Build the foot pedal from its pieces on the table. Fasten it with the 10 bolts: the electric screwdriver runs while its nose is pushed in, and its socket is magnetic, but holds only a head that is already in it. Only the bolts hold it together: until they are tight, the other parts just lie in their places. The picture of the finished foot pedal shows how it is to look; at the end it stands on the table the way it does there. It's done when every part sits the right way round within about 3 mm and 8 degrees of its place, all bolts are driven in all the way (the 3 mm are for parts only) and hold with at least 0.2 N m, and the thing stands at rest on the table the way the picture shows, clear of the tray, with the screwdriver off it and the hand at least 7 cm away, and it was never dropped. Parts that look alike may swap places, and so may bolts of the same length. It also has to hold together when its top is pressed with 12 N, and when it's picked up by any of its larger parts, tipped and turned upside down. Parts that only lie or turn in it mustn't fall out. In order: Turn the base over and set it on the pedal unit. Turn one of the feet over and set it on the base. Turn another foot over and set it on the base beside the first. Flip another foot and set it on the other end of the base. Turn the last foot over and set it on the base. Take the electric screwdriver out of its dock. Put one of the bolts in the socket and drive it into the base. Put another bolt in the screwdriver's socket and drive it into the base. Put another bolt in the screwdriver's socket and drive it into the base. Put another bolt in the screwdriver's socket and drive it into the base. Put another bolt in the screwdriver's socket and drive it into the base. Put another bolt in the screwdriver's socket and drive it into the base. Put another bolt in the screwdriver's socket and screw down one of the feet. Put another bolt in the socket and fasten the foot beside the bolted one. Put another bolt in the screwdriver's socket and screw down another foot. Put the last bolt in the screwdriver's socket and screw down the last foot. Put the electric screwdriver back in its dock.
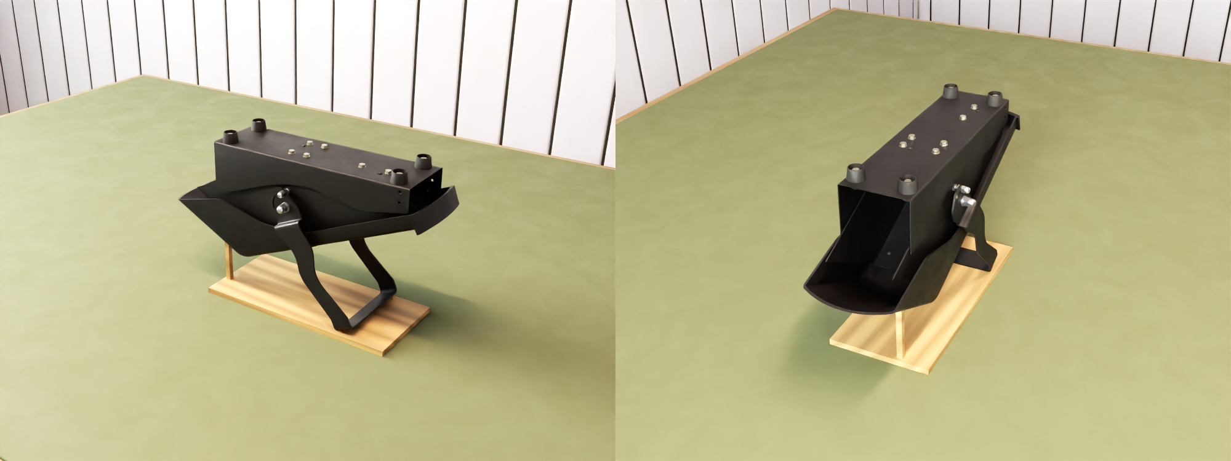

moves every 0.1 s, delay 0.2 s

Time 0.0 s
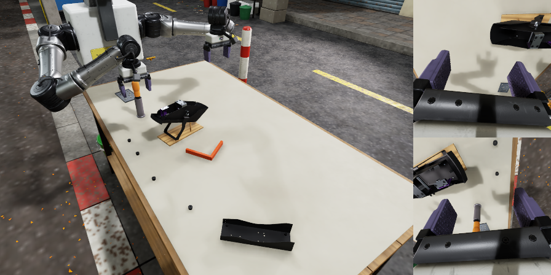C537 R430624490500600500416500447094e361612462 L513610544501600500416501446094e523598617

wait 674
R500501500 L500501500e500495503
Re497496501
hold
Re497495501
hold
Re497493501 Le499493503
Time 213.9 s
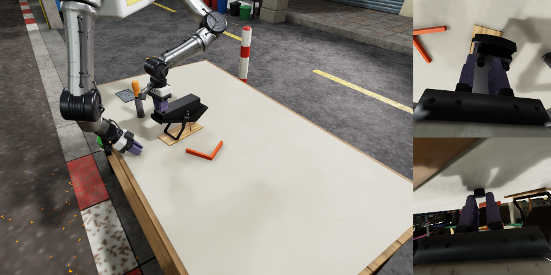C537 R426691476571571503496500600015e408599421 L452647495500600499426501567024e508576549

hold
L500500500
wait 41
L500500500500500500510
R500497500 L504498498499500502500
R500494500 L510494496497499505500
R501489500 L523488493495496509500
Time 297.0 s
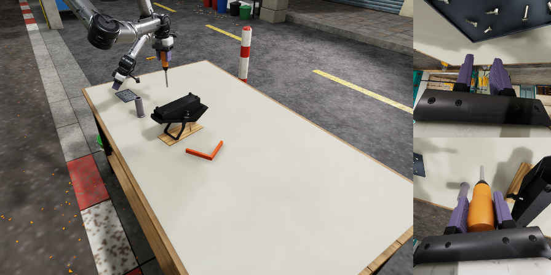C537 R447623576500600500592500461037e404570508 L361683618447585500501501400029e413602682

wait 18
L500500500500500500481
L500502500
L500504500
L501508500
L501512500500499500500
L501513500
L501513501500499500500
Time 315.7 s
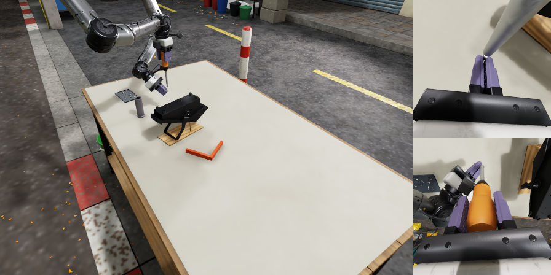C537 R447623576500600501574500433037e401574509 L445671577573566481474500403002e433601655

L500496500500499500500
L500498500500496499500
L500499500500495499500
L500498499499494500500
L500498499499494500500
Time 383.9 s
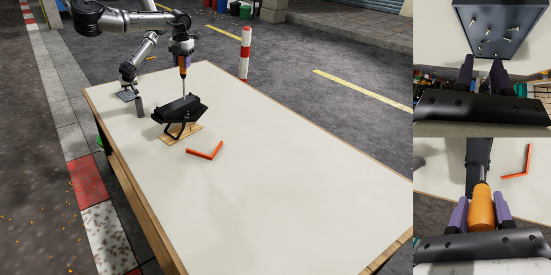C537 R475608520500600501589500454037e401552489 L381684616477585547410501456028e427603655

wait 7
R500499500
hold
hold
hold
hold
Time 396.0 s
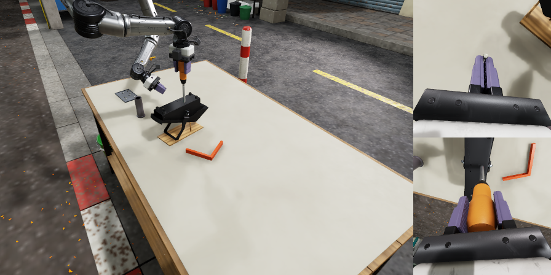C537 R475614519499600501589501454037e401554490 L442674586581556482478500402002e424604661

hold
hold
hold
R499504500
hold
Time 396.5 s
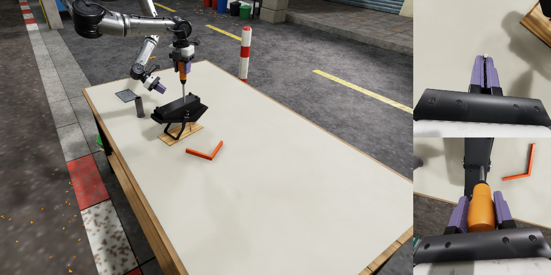C537 R475614519499600501589501454037e401554490 L442674586581556482478500402002e424604661

hold
hold
hold
R499504500
hold
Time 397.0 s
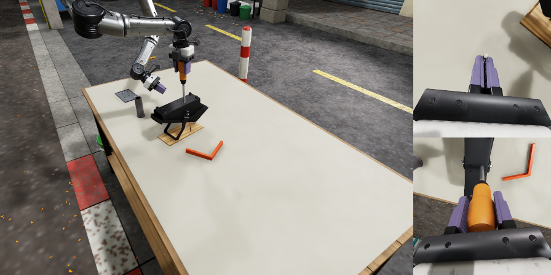C537 R475615519499600501589501454037e400554490 L442674586581556482478500402002e424604661

R500504500
hold
hold
R499504500
hold
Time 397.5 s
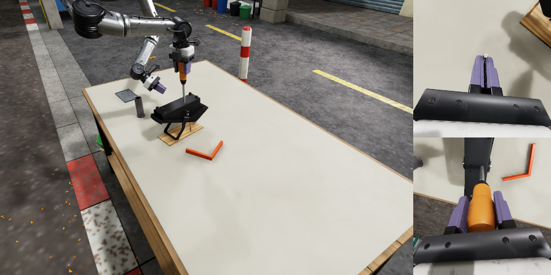C537 R475615519499600501589501454037e401555490 L442674586581556482478500402002e424604661

hold
R500504500
hold
R500504500
hold
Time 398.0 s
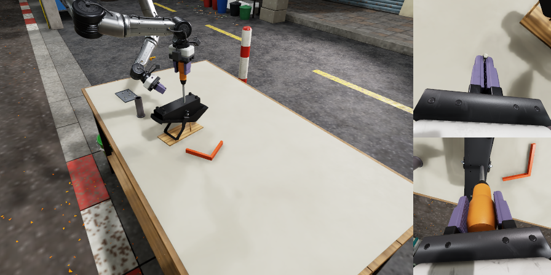C537 R475615519499600501589501454037e401555490 L442674586581556482478500402002e424604661

R500504500
hold
R499505500
hold
hold
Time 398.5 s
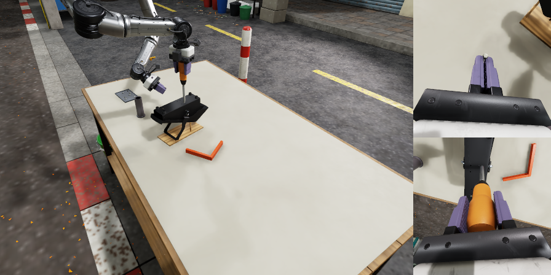C537 R475615519499600501589502454037e401555490 L442674586581556482478500402002e424604661

hold
hold
R499504501
hold
hold
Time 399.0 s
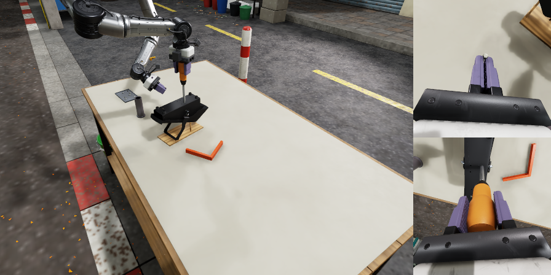C537 R475615519499600501589501454037e400555490 L442674586581556482478500402002e424604661

hold
hold
hold
hold
hold
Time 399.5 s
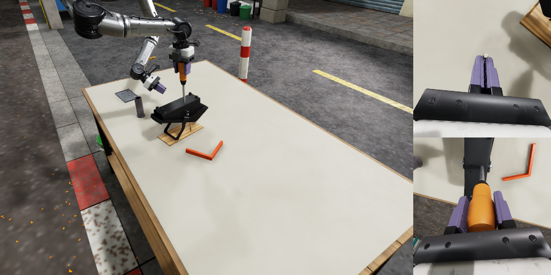C537 R475615519500600501589501455037e400555490 L442674586581556482478500402002e424604661

hold
R499503500
R500501500
R500500500
R500500500
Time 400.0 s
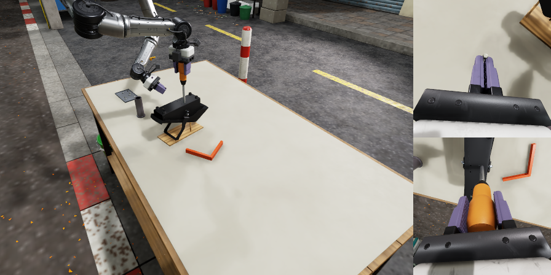C537 R475615519500600501589501454037e400555490 L442674586581556482478500402002e424604661

R500500500
hold
R500500500
hold
hold
hold
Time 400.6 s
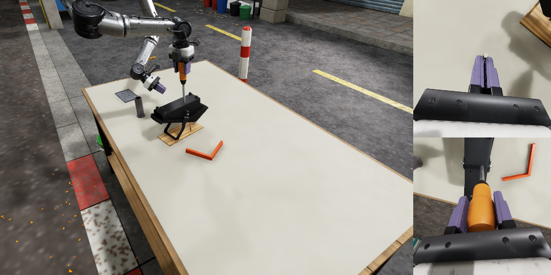C537 R475615519500600501589501454037e400555490 L442674586581556482478500402002e424604661

hold
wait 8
R500499500
R500498500
R500495500
R500490501
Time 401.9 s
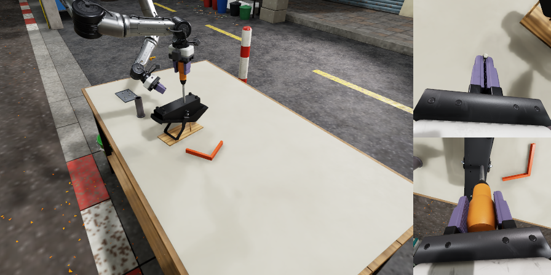C537 R475615519500600501589500454037e400555490 L442674586581556482478500402002e424604661

R500484502
R497483507
R491485519
R485490532500499500500
R481496543500498500500
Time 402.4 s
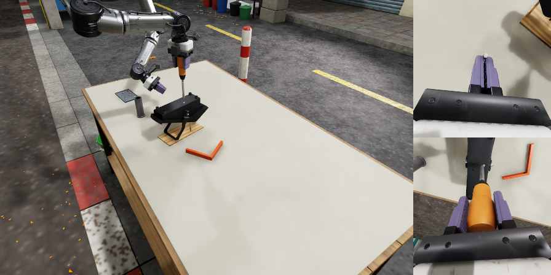C537 R474609521500600501589500454037e400553488 L442674586581556482478500402002e424604662

R478499547500498501500e504506508
R476500548500498501500
R476504546500498500500
R477513546
R478519543500498500500
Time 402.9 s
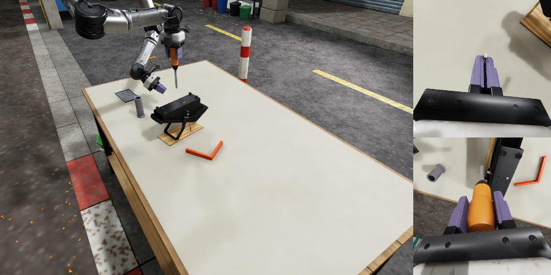C537 R463607544500600500590500457037e401556491 L442674586581556482478500402002e424603661

R479521541
R480520539501498500500
R481520539
R483518535500498500500
R488512525
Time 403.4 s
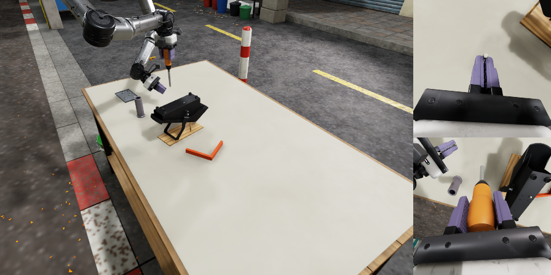C537 R452618567500600501592500460037e402565501 L442674586581556482478500402002e424603661

R493506513
R497502505
hold
hold
hold
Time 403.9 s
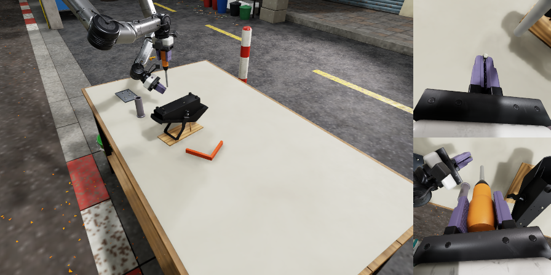C537 R448623577500600501592500461037e403571508 L442674586581556482478500402002e424603661

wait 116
R500499500500498500500 L501500498500500501500
R500499500500496500500 L502500495501500502500
R501499500500491500500 L504500491501500503500
R501499500500486500500 L505501488501500505500
R501499500500483500500 L506501486501500506500
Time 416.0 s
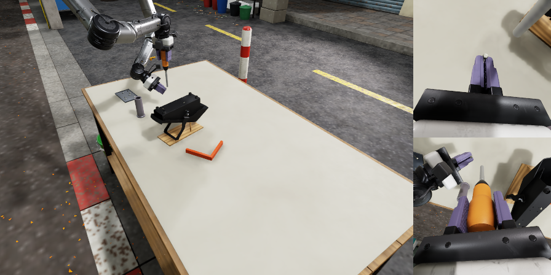C537 R448623577500600501594500465037e404570508 L443674585580558482478500402002e424603660

R501498500500483500500 L507500486501500505500e508498489
R501498500500487500500 L506500489501500504500
R500499500500492500500 L504501493501500503500
R499499500500496500500 L501501496
hold
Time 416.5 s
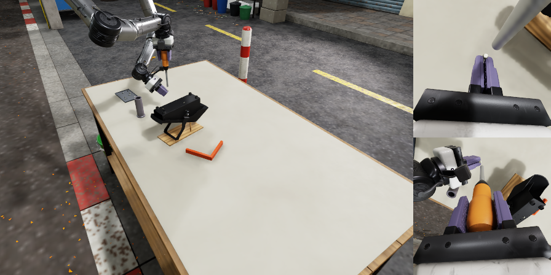C537 R448623577500600500599500490037e406568507 L445674579575564483478500402002e426603656

R501499500
hold
hold
hold
hold
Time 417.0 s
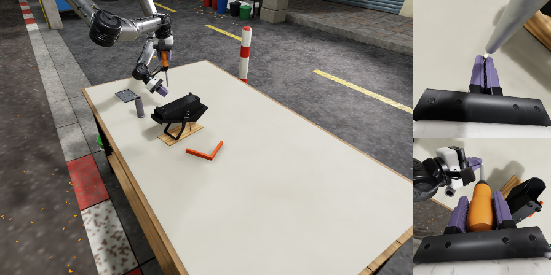C537 R448623577500600500600500493037e406567507 L446674577574565484478500402002e427603655

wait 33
L500499500500501500500
L500496500500502500500
L501493501500503500500
L501490501500504500500
L501489501500504500500
L501489500500503500500
L501492499
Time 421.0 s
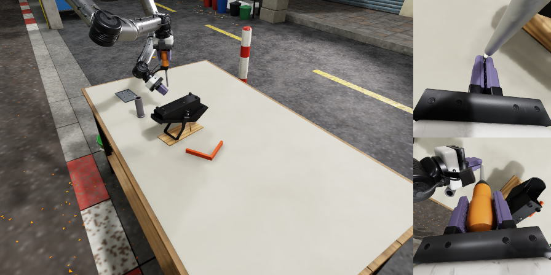C537 R448623577500600500600500493037e406567507 L446672578573566481474500403002e428602658

L501495499
L500497499500498500500
L500498500500496500500
L500499500500494500500
L500500500500494500500
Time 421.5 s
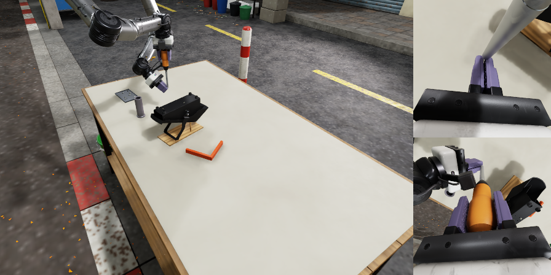C537 R448623577500600500600500493037e406567507 L446668578573566480473500404002e429602659

L499500499500494500500
L499499499500494500500
hold
L501499501500502500500
L501499501500504500500
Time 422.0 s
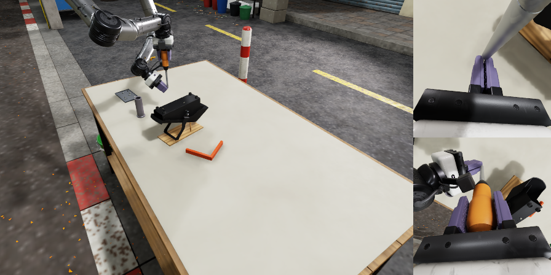C537 R448623577500600500600500493037e406567507 L446667577574566488484500401002e426603656

L501499501500504500500
L500499499
hold
hold
hold
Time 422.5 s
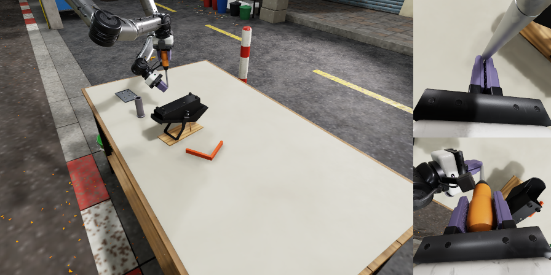C537 R448622577500600501600500493037e406567507 L446667578574566484479500402002e428602658

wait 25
L500500500500501500514
L500500500500501500508
hold
hold
hold
hold
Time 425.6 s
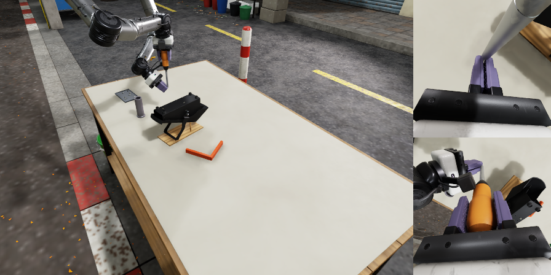C537 R448623577500600500600500493037e406567507 L446667577573566484478500402006e428602658

L500500500500500500519
R500497500 L498500501e502500499
R500495500 L494500501
R502489495500501500500 L486500504500499501500
R505483489500503500500e502488490 L478501507500498503500
R510480479500505500500 L472504511501494508500
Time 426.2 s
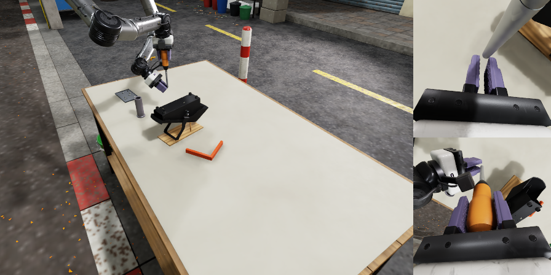C537 R448622577500600500600500493037e406567507 L445667578574566484478500402016e428602658

R515481470500507500500 L471506515502490514500
R517481463500509500500 L468507518501487518500e485504511
R518481460500510500500 L467507521501485521500
R518481460500510500500 L465508523500483523500
R517483460500510500500 L462509523499482525500
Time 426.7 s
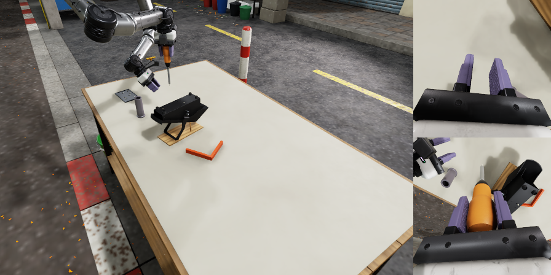C537 R453613564500600501599500483037e405560499 L430669585561579494492499400028e421604663

R518486458500511500500 L462508522497483524500e482500520
R519490456500512500500 L464507519496484523500
R519496459500512500500 L465507518494484522500
R516501465500510500500 L463507518493484522500
R512503473499506500500 L462507519492484522500e484494528
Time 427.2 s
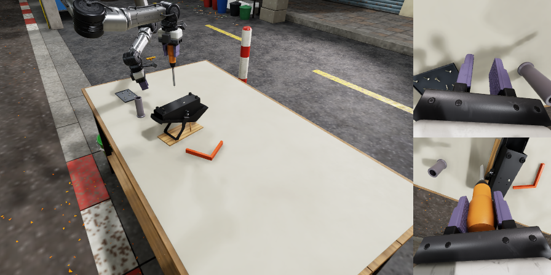C537 R464605540500600501592501462037e400553488 L409674597517598504526500403028e408604675

R509503480499503499500 L462507519490483522500
R507504484 L463506518488483521500
R505506488 L465506517487484520500
R503505492 L467506515487485518500e490488528
R503502496 L471506514487486516500
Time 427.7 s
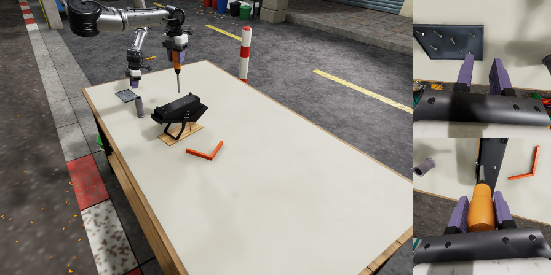C537 R469607528500600501589500454037e398552487 L391677606482598489552500414028e401601688

L478509511490489512500
L486512507494493507500
L493511502497497504500
L497507500
L500503500
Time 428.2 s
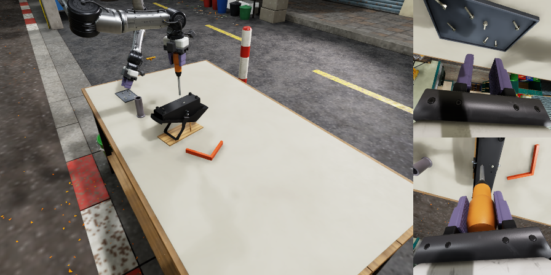C537 R470608526500600501589500454037e398553487 L377681613463586465570501428028e396597698

L500501500
hold
hold
hold
hold
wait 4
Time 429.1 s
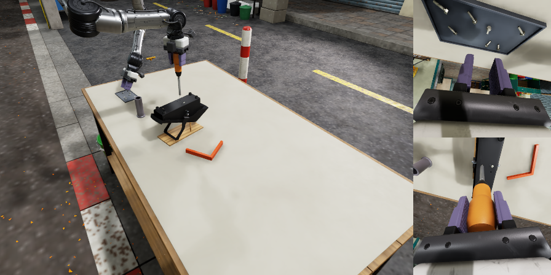C537 R470608526500600500589500454037e398553487 L377683613462585464570501428028e397597698

hold
hold
hold
hold
hold
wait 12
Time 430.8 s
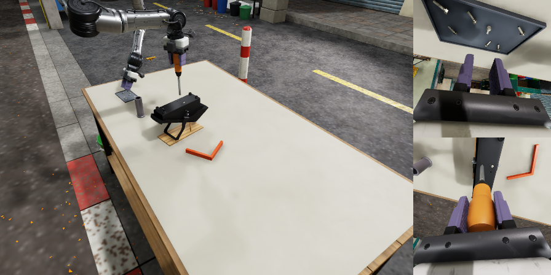C537 R470608526500600500589500454037e398553487 L377683613462585464570501428028e397597698

hold
hold
hold
hold
hold
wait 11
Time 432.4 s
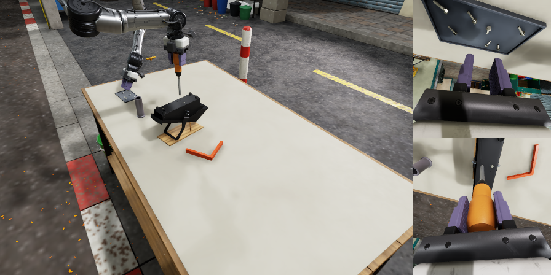C537 R470608526500600500589500454037e398553487 L377683613462585464570501428028e397597698

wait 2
L500500500500500500482
R500500499 L500502500
R500501499 L500504500500499500500
R500503499 L501507499500498500500
R500504499 L501510499500498500500
R499504499 L502513499500498500500
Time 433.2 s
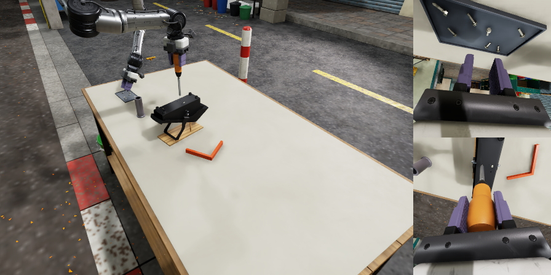C537 R470609525500600500589500454037e398553487 L377684613462585464570501429026e396597697

R500504499 L501514500500497500500
R500503499 L500513499
R500502500 L500511500
R500502500 L501509500500499500500
R500502500 L501507500
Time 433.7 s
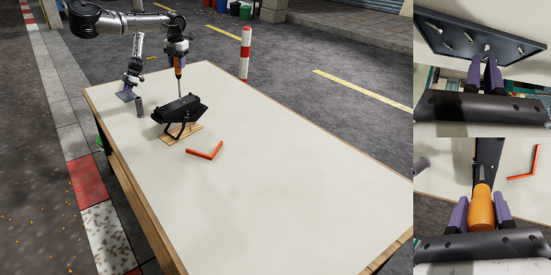C537 R470611525500600500589500454037e398554487 L377691613463585462573501432010e396599694

L500504500
R500502500 L499502500500500500490
hold
hold
hold
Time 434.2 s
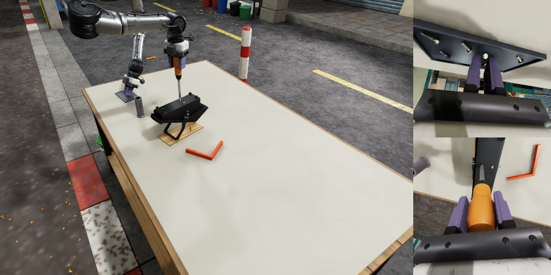C537 R470612525500600501589500454037e398554487 L377694613464585462574501432010e396599692

hold
hold
hold
hold
hold
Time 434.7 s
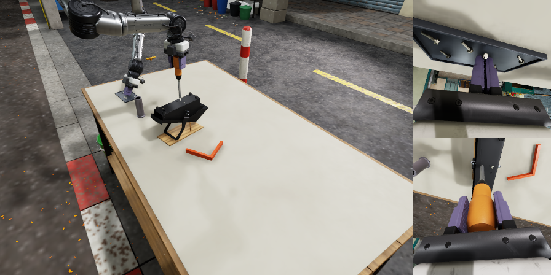C537 R470612525500600500589500454037e398554488 L377694613464585462574501432002e395600692

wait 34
L500499500
R499501500 L500497500
L500493500
R499501500 L500487500
R498501500 L504484499502502497500
L511485497505506494500
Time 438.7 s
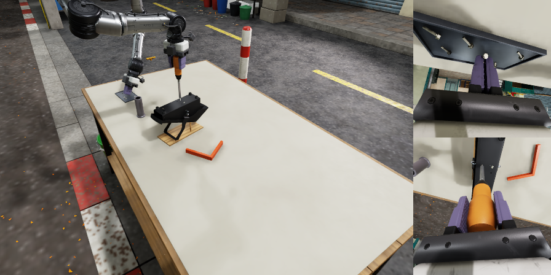C537 R470612525501600500589500454037e398554487 L377691613464585462574501432002e395599693

L519489494509510490500e507504494
L528492491512513486500
R500498500500500501500 L533495489514515483500
R500499500 L533496488514515482500
R501500500 L534496487513516480500
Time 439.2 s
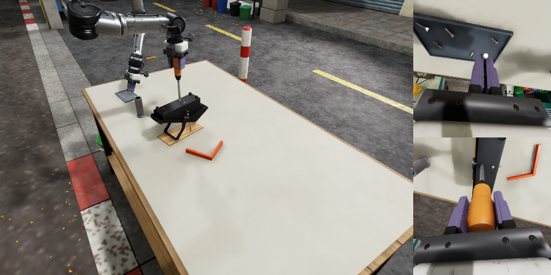C537 R469612525501600500589500454037e397555487 L387685610475595480562500421002e397600692

L537495487513517478500e516508472
R501499500 L538494486511517478500
L537493485509516478500
L535493485508516478500
L534494485507516477500e516502480
